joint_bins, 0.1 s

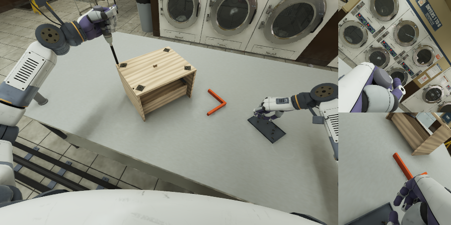R joints 24 50 -9 80 89 -88 -71, 514 -393 49, 2 6 -100, 31 95 7, 2, tips 18 34 106, 18 60 107, 7 43 74, -10 40 66, -21 39 59. L joints 47 54 -30 95 116 -29 42, 644 214 402, 14 -99 1, -99 -14 -7, 0, tips 35 -65 102, 20 -39 67, 5 -37 67, -9 -33 63, -22 -31 61. Torso joints 649. Base. Camera 123 6 590, 58 5 -81, 9 -100 0

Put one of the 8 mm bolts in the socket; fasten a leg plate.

132 126 125 119 126 126 117 6 128 128 128 128 128 128 128 128 128 128 128 128 128 128 128 128 128 129 128 128 128 127 0 128 128 128 128 128 128 128 128 128 128 128 128 128 128 128 128 128 128 128
